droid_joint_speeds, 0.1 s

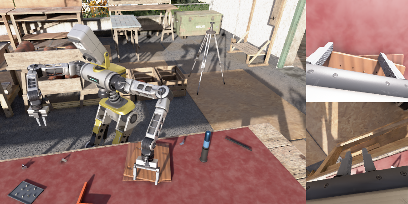R joints 97 33 -100 97 -85 83 -156, 457 -121 142, 0 0 -100, -63 78 0, 26. L joints 42 101 -79 92 -89 34 18, 315 613 24, 31 14 -94, 40 -92 0, 110. Torso joints 365. Base. Camera 899 1111 1005, -67 -52 -53, -61 79 0

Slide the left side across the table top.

[-0.02, 0.00, -0.01, 0.00, -0.02, -0.02, 0.00, 0.77, -0.11, 0.22, -0.18, 0.40, -0.36, -0.29, 0.55, 0.00, 0.012, 0.000, 0.000, 0.00]
